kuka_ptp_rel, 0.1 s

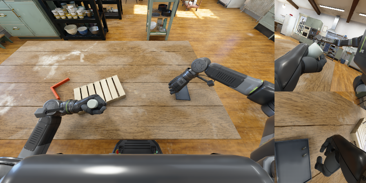R joints 71 58 -78 99 97 -72 -101, 451 -254 801, 39 -5 -92, -61 73 -30, 5, tips 17 32 106, 18 62 108, 6 44 74, -10 40 66, -21 39 60. L joints -14 38 8 128 126 -69 -16, 234 129 948, -45 -84 -29, -72 54 -44, 0, tips 35 -63 103, 20 -37 69, 5 -35 69, -9 -31 64, -21 -30 63. Torso joints 249. Base. Head 0 53. Camera 102 0 1324, 53 0 -85, 0 -100 0

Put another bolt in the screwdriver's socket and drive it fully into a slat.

R: PTP_REL {A1 0.82, A2 -1.95, A3 -0.49, A4 -2.97, A5 1.01, A6 -4.04, A7 -2.23}
R: GRIP(5.4)
